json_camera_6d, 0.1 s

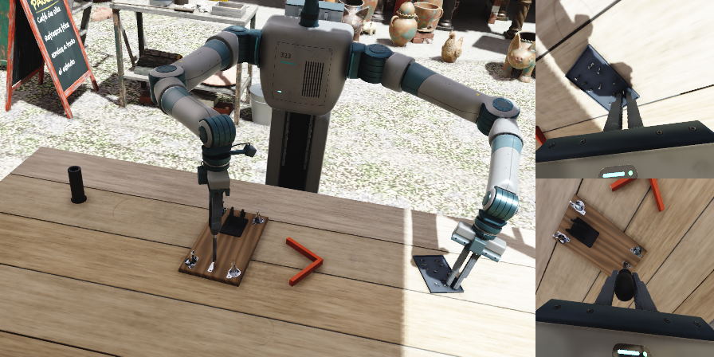R -136 106 1308, -7 83 55, 23 55 -80, 33. L 515 286 1401, -31 86 41, 85 44 -28, 9. Base. Camera 982, 8 -84 -54
{"right": {"position": [-0.136, 0.106, 1.308], "rotation": [0.971, -0.065, 0.231, 0.228, 0.548, -0.805], "gripper": 0.033}, "left": {"position": [0.515, 0.286, 1.401], "rotation": [0.417, -0.261, 0.871, 0.853, 0.443, -0.276], "gripper": 0.009}, "base": [0.000, 0.000, 0.000]}

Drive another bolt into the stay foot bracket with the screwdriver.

{"right": {"position": [-0.136, 0.104, 1.309], "rotation": [0.971, -0.065, 0.231, 0.228, 0.547, -0.805], "gripper": 0.023}, "left": {"position": [0.515, 0.287, 1.402], "rotation": [0.416, -0.260, 0.872, 0.853, 0.444, -0.274], "gripper": 0.010}, "base": [0.000, 0.000, 0.000]}
